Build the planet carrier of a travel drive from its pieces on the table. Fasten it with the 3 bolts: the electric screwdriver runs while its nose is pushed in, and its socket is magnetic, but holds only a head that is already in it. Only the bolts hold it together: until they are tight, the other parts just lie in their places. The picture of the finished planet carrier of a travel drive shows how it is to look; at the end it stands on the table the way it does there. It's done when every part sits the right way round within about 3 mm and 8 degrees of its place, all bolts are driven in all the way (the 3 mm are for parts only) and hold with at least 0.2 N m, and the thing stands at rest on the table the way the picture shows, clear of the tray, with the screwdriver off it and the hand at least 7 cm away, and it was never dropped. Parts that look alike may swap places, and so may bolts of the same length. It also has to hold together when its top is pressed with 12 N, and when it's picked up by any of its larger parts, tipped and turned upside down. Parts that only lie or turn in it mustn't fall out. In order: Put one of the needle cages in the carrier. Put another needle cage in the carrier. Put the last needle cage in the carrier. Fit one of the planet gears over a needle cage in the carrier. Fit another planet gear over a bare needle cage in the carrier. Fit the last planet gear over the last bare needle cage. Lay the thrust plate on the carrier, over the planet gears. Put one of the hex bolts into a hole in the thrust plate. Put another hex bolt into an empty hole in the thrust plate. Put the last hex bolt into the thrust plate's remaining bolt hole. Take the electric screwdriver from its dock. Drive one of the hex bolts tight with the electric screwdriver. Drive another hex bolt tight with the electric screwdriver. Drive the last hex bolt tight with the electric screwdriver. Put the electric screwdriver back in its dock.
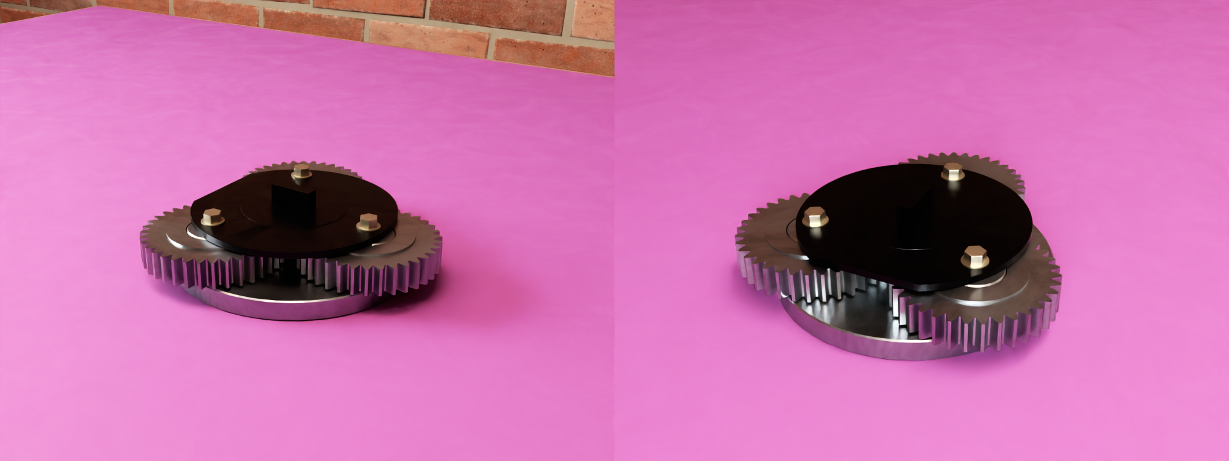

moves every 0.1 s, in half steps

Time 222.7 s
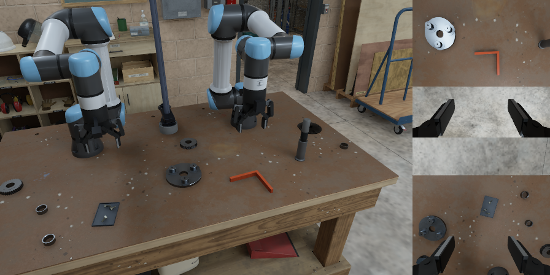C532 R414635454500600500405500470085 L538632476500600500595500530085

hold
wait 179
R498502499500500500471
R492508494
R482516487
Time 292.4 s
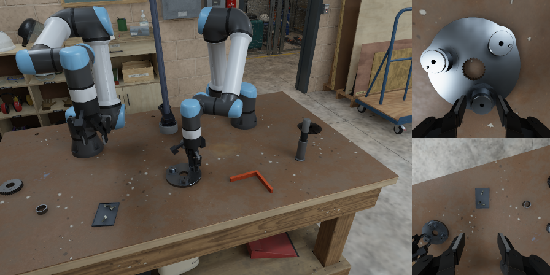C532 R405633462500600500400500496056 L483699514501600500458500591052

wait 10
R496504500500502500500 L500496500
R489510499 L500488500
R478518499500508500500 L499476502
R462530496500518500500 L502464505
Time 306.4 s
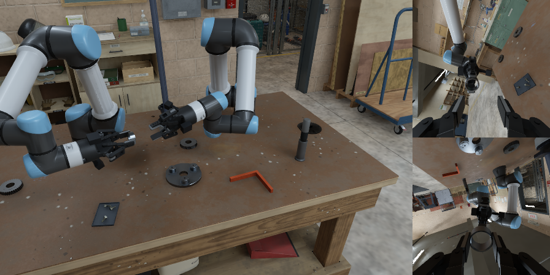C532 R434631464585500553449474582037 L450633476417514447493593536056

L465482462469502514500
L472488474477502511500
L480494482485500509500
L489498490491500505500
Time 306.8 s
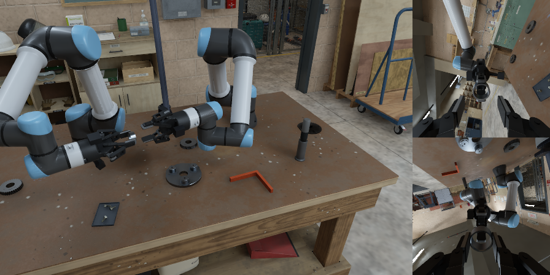C532 R434631464585500553449474582037 L444631471416501446487597522056

R500500500 L495500496
hold
hold
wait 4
L498500499
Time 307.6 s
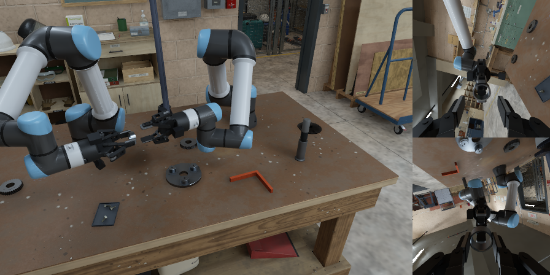C532 R434631464585500553449474582037 L444631470416500446486597521056

L497502497
L494500495
L492500494
L492498494
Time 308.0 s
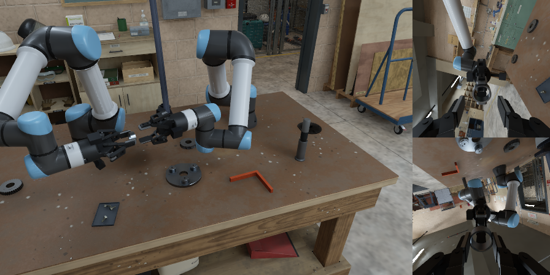C532 R434631464585500553449474582037 L443631469416500446486597521056

L494500495
L492502494
L492502494
L492500494
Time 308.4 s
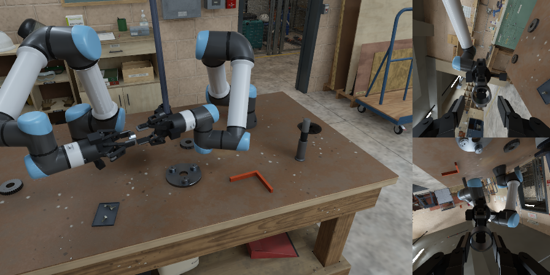C532 R434631464585500553449474582037 L441631468416500446486597521056

L492500494
L492500494
L491500496
L489500495
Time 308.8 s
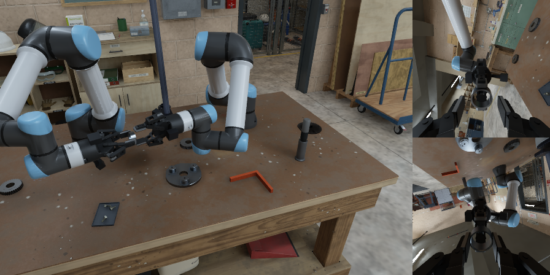C532 R434631464585500553449474582037 L439631467416500446486597522056

L490502493
L492502494
L494500495
L496500498
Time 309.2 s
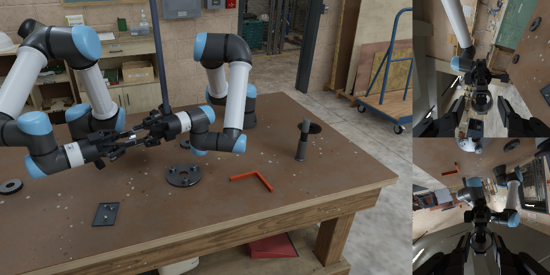C532 R434631464585500553449474582037 L437631466416500446486597521056

hold
L500500500
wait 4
L500500500500500500460
L500500500500500500460
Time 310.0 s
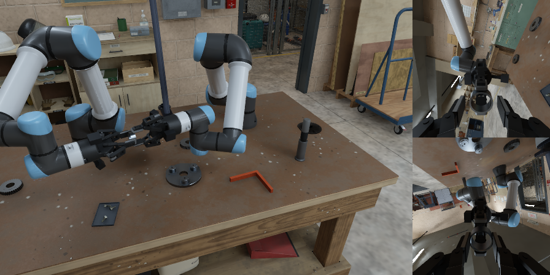C532 R434631464585500553449474582037 L437631466416500446486597521042

L500500500500500500460
L500500500500500500490
L500500500500500500490
L500500500500500500490
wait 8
R500500500500500500519
hold
